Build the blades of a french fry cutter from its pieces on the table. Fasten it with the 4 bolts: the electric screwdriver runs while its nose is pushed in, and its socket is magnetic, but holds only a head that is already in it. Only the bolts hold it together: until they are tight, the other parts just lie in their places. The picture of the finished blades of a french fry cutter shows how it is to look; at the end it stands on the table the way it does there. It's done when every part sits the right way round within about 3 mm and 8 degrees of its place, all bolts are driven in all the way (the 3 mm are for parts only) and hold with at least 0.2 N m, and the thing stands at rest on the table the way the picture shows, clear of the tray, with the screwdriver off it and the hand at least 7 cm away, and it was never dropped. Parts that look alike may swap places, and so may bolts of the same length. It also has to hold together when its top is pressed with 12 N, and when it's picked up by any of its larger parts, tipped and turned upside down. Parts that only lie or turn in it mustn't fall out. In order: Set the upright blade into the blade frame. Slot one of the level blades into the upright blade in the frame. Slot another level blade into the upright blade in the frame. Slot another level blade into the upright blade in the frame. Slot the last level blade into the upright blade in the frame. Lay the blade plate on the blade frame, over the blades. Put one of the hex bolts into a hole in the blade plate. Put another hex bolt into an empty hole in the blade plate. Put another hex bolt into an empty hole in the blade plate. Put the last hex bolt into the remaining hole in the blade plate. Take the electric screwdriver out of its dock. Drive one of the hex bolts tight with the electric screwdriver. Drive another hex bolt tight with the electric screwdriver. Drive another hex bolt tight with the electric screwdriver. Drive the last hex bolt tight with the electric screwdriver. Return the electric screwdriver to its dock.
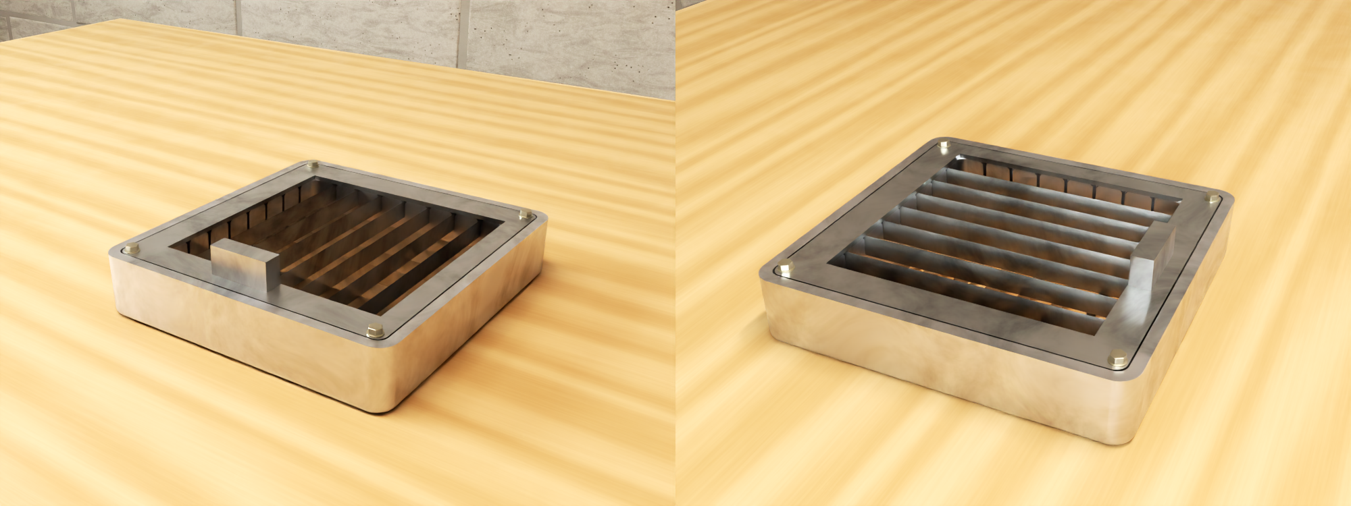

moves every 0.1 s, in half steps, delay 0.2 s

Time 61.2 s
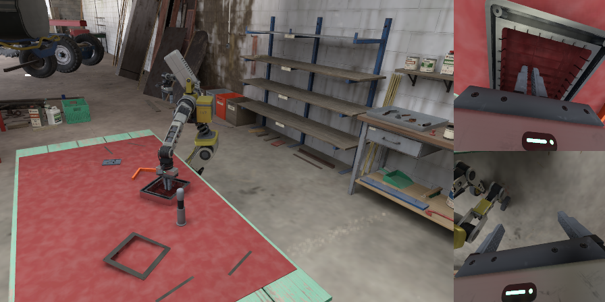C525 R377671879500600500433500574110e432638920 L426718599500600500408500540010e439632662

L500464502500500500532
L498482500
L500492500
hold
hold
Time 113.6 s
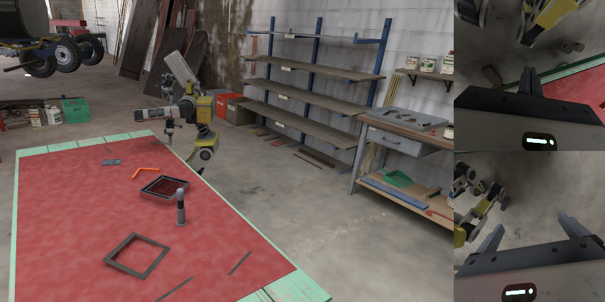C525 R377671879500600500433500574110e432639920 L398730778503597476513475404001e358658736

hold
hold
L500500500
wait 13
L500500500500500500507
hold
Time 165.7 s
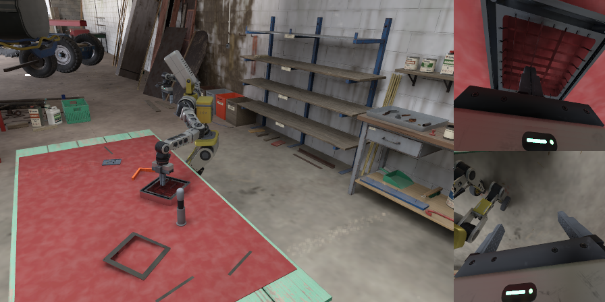C525 R377671879500600500433500574110e432639920 L418716605497600494591501459000e461658668

L498504500
L500504500
L502506500
L502506502
L501504504
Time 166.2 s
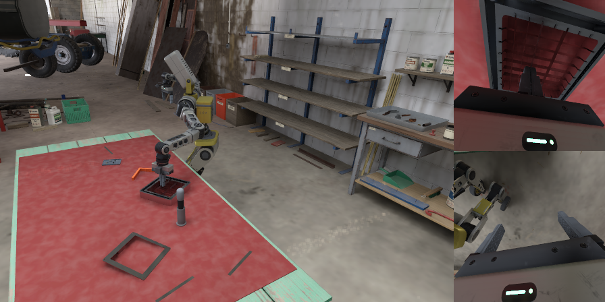C525 R377671879500600500433500574110e432639920 L418717605497600494591501459000e461659668

L501504504e505510503
L502506502
L502506502502500500500
L503504504504500499500
L503504504504500497500
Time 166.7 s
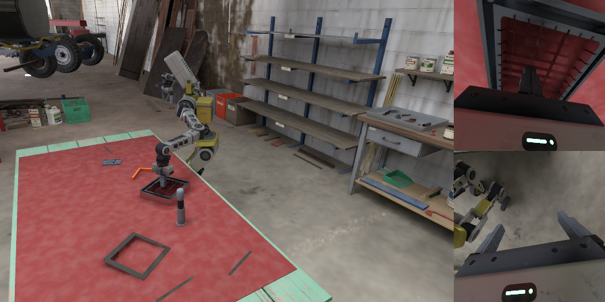C525 R377671879500600500433500574110e432640920 L418719605497600494591501459000e461660668

L503506504504500497500
L501506504
L500508502506500497500
L500510502508500497500
L500508502508500497500
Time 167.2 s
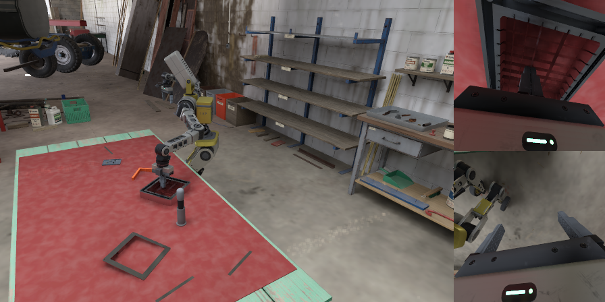C525 R377671879500600500433500574110e432639920 L418719605497600495591501459000e460660667

L500506500506500499500
L498506500504500499500
L498506500
hold
L500508502
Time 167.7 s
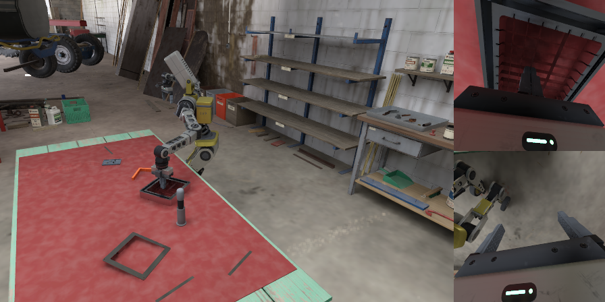C525 R377671879500600500433500574110e432639920 L418721605499600500592501460000e456659666

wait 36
L500508500502500500514
L500508500502500500510
hold
hold
hold
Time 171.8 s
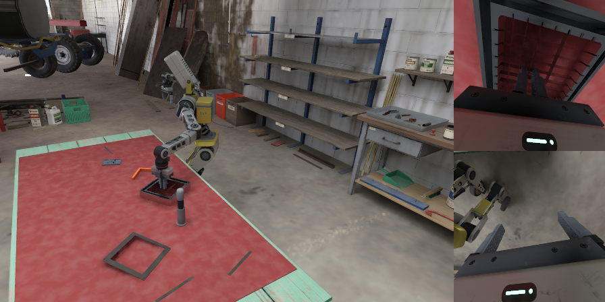C525 R377671879500600500433500574110e432639920 L419722605500600501592500460010e456659666

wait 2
L498494500
L498480502
L500462502
L500448500500500500540
L500450498500500500540
L500462498500500500540e500494500
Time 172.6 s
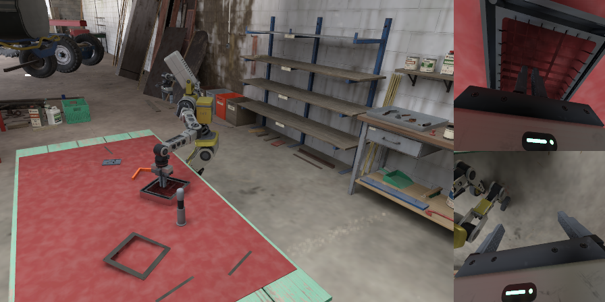C525 R377671879500600500433500574110e432639920 L419717606500600501592501460010e457658666

L502478500500500500513
L500492500
hold
hold
hold
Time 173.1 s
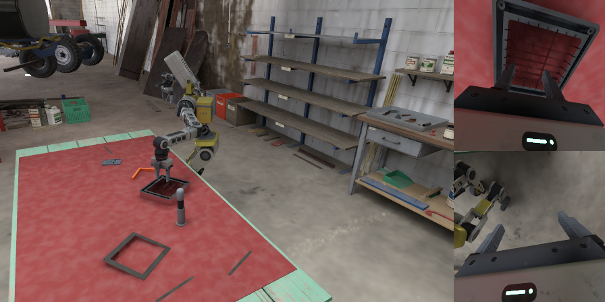C525 R377671879500600500433500574110e432639920 L419708605500600501592501460056e457656666

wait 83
L495500505
L487498517500496500500
L471496532500492500500
L454496549500490500500
L440496562500486500500e505510505
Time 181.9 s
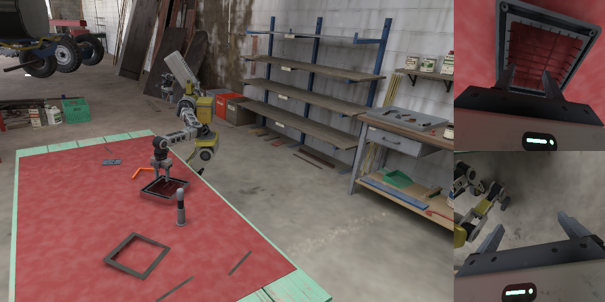C525 R377671879500600500433500574110e432639920 L417708607500600501592501461056e458656666

L435492569500484500500
L434490573502484500500
L434492575502484500500
L432494573500482500500e482504493
L434494571500482500500
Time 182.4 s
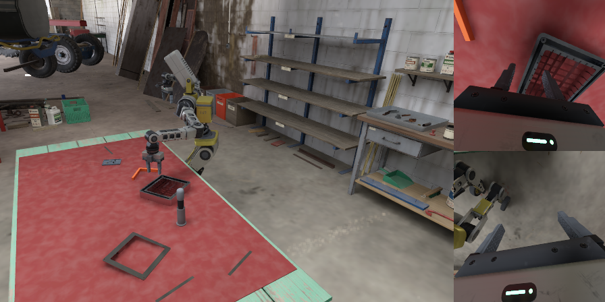C525 R377671879500600500433500574110e432639920 L402707624500600500596500473056e459657667

L434492571502484500500
L432494573502484500500
L430496576500482500500e457494487
L430496576500482502500
L430496574500484502500
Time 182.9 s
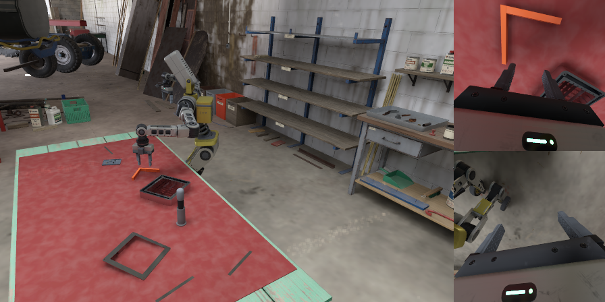C525 R377671879500600500433500574110e432639920 L383705644500600500599500489056e452656664

L430496574502484500500
L430498574502482500500
L432500573500482500500
L434502573500484500500
L434506571500484502500
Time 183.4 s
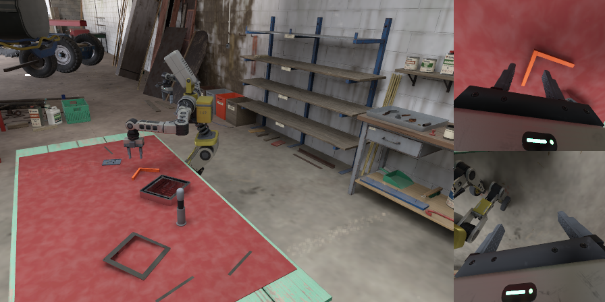C525 R377671879500600500433500574110e432639920 L364704664500600500600500505056e436651661

L434508571500482502500
L434510571500482500500
L434512571502484500500
L434512571502484502500
L436510571500484502500
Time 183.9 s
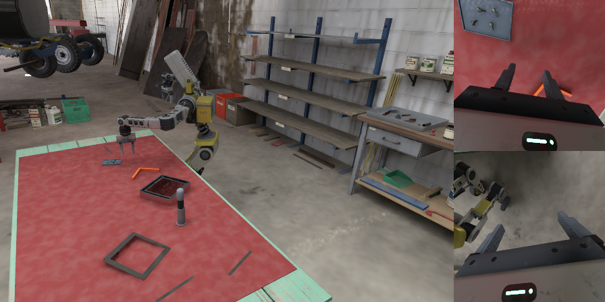C525 R377671879500600500433500574110e432639920 L346706684501600500598499521056e414644663

L438512570500484500500
L436514571500484500500e421486545
L436514571500482502500
L434514571500482502500
L436516573500484500500
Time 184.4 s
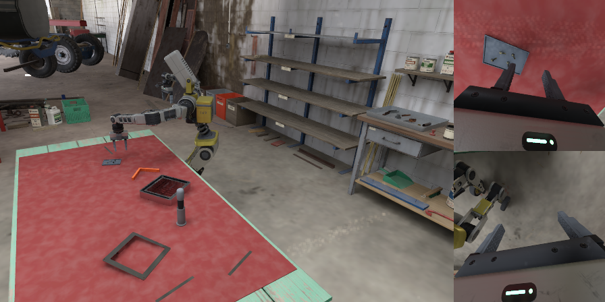C525 R377671879500600500433500574110e432639920 L328710704501600500593499536056e392641672

L434518573500484500500
L432518573500484502500
L432518573498484502500
L432516573500484502500
L435514569500484500500
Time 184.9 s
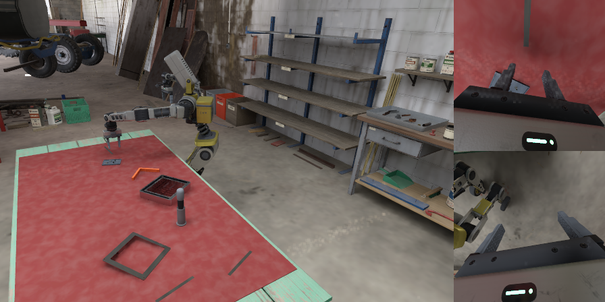C525 R377671879500600500433500574110e432639920 L310714723501600500586499551056e372643691

L442516559500486500500
L457524544500490502500
L474536525498494502500
L488542510
L495540505
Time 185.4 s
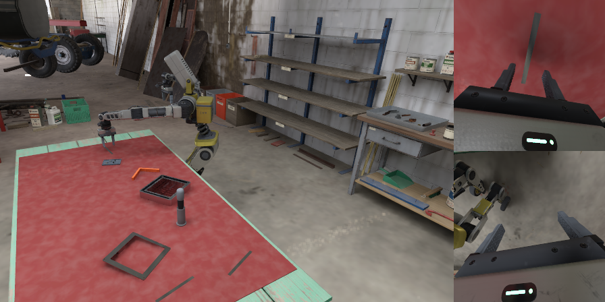C525 R377671879500600500433500574110e432639920 L294719741501600501578499562056e360649715

L498530502
L498524500
L500518500
L500512500
hold
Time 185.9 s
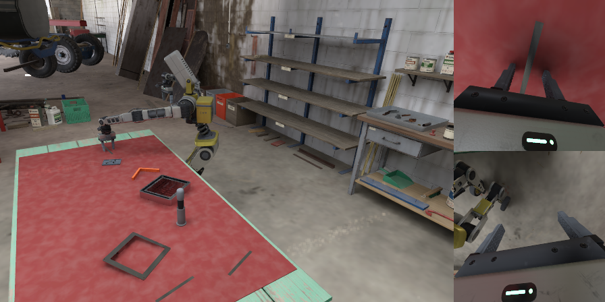C525 R377671879500600500433500574110e432639920 L293728743500600500578500563056e359655721

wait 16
L500512500500500500475
hold
L500512500500500500463
hold
hold
hold
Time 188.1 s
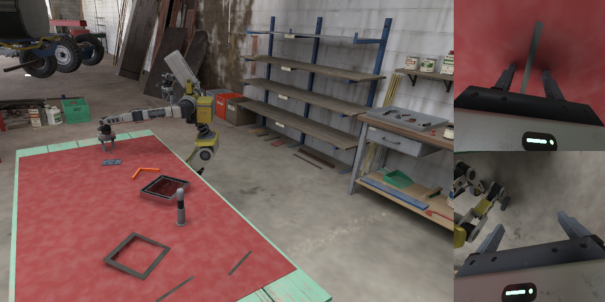C525 R377671879500600500433500574110e432639920 L293728743500600500578500563042e359655721

L502512500500500500493
hold
L502512500500500500494
hold
hold
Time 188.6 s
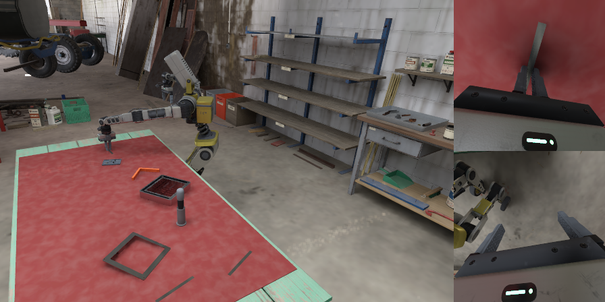C525 R377671879500600500433500574110e432639920 L293728743500600500578500563006e359655721

L500512498500500498503
L498502500500500500500
hold
hold
hold
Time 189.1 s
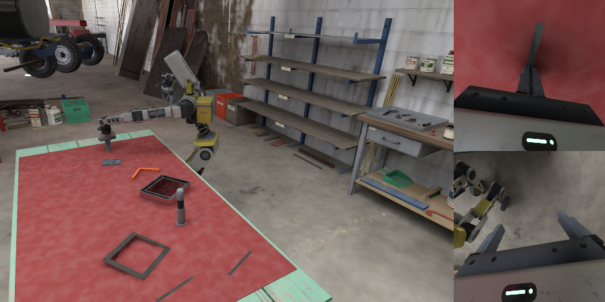C525 R377671879500600500433500574110e432639920 L292728743500600500578500563004e359655721

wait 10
L502502498
L502502498500500500510
L502502498500500498500
hold
hold
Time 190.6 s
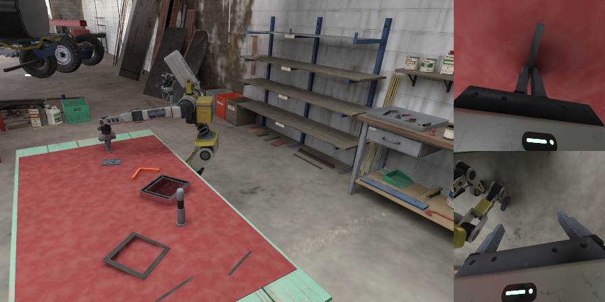C525 R377671879500600500433500574110e432639920 L293728743500600500578500563014e359655720

L500500500500500500512
L500504502
L500510502500500500504
hold
L500512500500500500488
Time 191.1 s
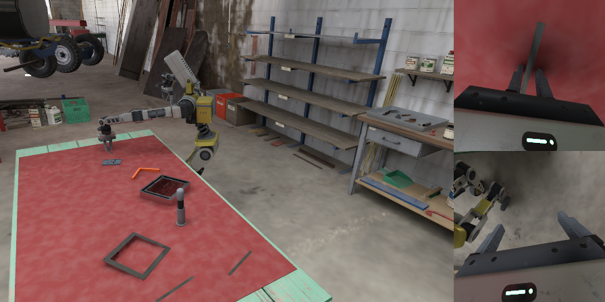C525 R377671879500600500433500574110e432639920 L293728743500600500578500563029e359655721

hold
hold
hold
hold
hold
L500512500500500500493
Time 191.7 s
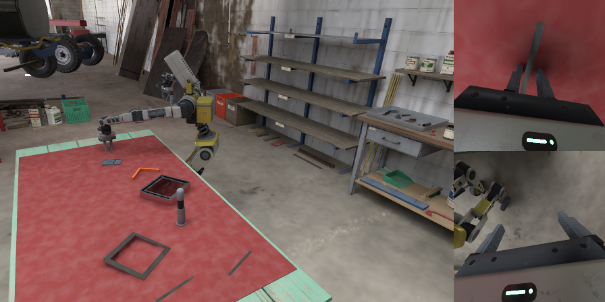C525 R377671879500600500433500574110e432639920 L293728743500600500578500563019e359655721

hold
L500512500500500500494
hold
hold
hold
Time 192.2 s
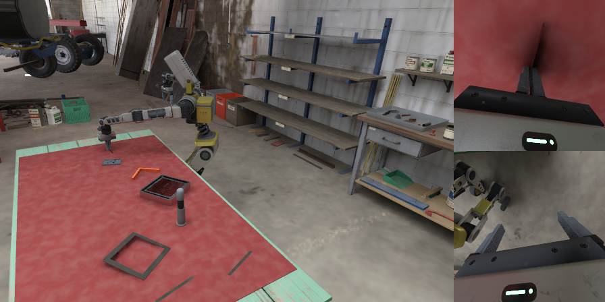C525 R377671879500600500433500574110e432639920 L293728743500600500578500563002e359655721

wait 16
L500506498
L500500498
L500498498
hold
L500498500500500500495
hold
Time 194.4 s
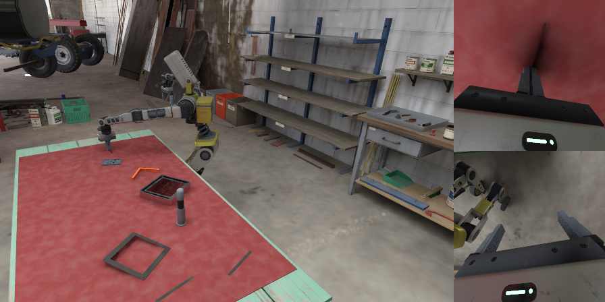C525 R377671879500600500433500574110e432639920 L293728743500600500578500563002e359655720

hold
hold
hold
L500488500
L500472500
L500448500
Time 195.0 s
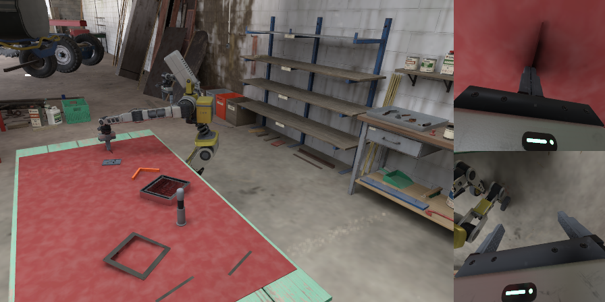C525 R377671879500600500433500574110e432639920 L293727743500600500578500563000e359655720

L500430500
L500436500
L500454500
L500476500
hold
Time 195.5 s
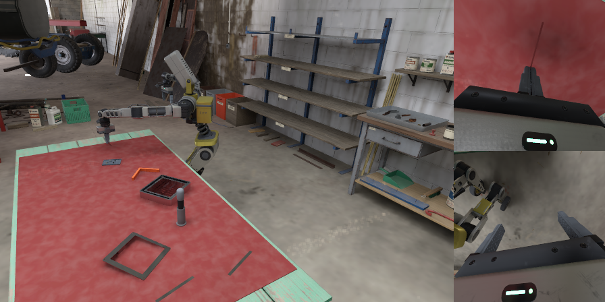C525 R377671879500600500433500574110e432639920 L293713743500600500578500563000e359647717

L500500500
hold
L500500500
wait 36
L500498500
L500486500
L502474498
L512474488500504500500
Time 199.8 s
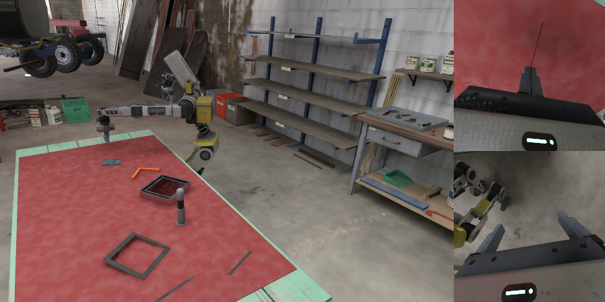C525 R377671879500600500433500574110e432639920 L293711743500600500578500563000e359646717

L525482471500508500500
L544492451498510500500
L558496437498512500500
L564498429500516500500
L566500427500516500500
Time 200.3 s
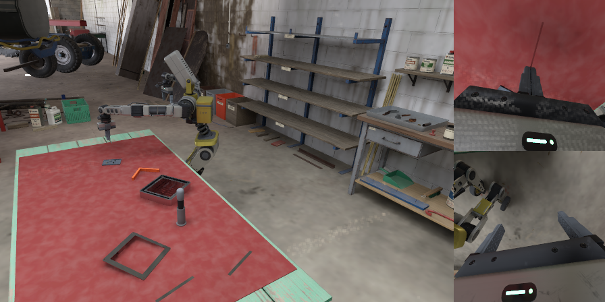C525 R377671879500600500433500574110e432639920 L296706738500600500580500560000e363641706

L568500427500516498500
L568498429498516498500
L568496429498516498500
L570496426500516498500
L570496426500516500500e577500443
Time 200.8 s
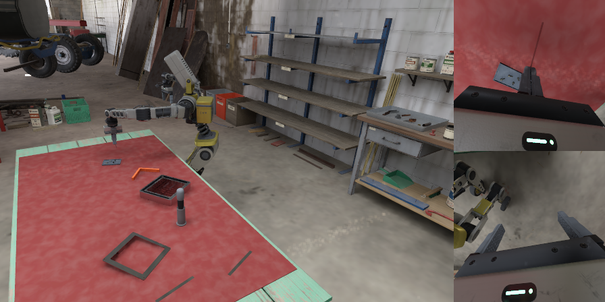C525 R377671879500600500433500574110e432639920 L316705717499600499588501547000e379640683

L568496429498516500500
L569494433498516498500
L569496433498516498500
L567496431500516498500
L566496427500516498500
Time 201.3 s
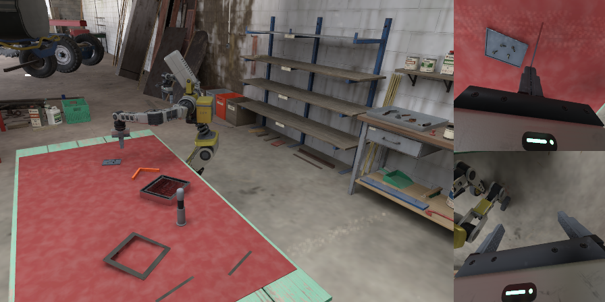C525 R377671879500600500433500574110e432639920 L335704697499600497595502532000e400641668

L564496429498516500500
L564498429498516500500
L566500429498516498500
L566502429498516498500
L564502429498516498500e574528503
